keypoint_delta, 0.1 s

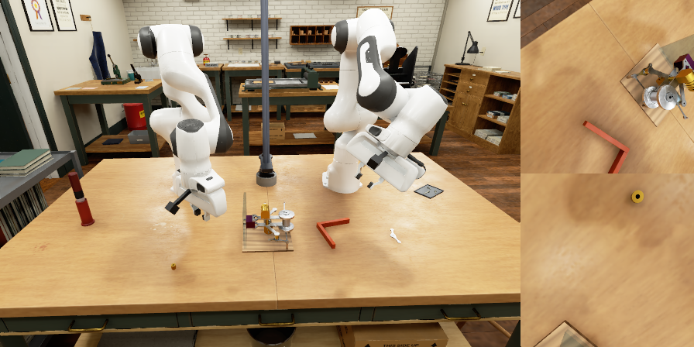R -186 503 765, 0 100 0, -75 0 67, 30. L 295 387 757, -53 85 -2, -68 -41 61, 30. Camera 674, -1 43 90, 100 1 0

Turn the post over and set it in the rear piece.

R461514481495500494506500505 L456497506487486505476486494
